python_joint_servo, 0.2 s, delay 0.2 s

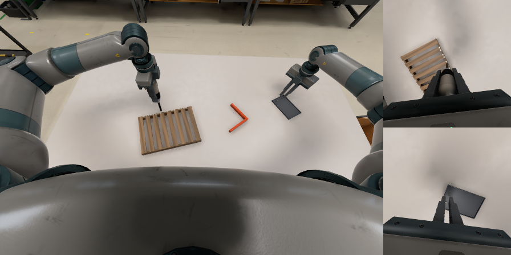R joints 58 54 -68 67 -105 79 62, 646 -527 48, 0 2 -100, -77 -64 -1, 11. L joints 69 40 -75 119 -104 98 -16, 517 177 182, 0 1 -100, 100 -3 0, 36. Torso joints 766. Base. Camera 117 0 709, 42 1 -91, 2 -100 0
right.servo_j([1.008, 0.934, -1.180, 1.174, -1.828, 1.372, 1.076])
right.gripper.move(0.011)
left.servo_j([1.198, 0.702, -1.312, 2.071, -1.817, 1.718, -0.284])
left.gripper.move(0.036)
torso.move(0.766)
base.move(0.000, 0.000, 0.000)

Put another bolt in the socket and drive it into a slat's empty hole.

right.servo_j([1.000, 0.928, -1.186, 1.164, -1.847, 1.358, 1.093])
left.servo_j([1.199, 0.702, -1.311, 2.072, -1.815, 1.720, -0.282])
left.gripper.move(0.000)
